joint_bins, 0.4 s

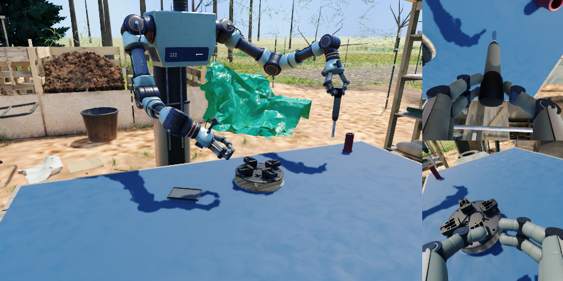R joints 23 1 67 58 -65 22, 640 -65 915, 42 76 -50, 84 -53 -11, 16, tips 0 -17 129, 12 16 131, -12 16 131. L joints 32 48 79 57 -88 -113, 607 512 1081, 45 -15 -88, 28 96 -2, 26, tips 0 22 145, 12 -21 146, -12 -21 146. Torso joints 796. Base. Camera 1463 -621 1289, -83 47 -32, 49 87 0

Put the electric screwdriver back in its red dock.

128 131 130 130 126 130 33 128 128 128 128 128 128 128 128 128 133 148 98 136 140 125 23 128 128 128 128 128 128 128 128 128 128 128 128 128
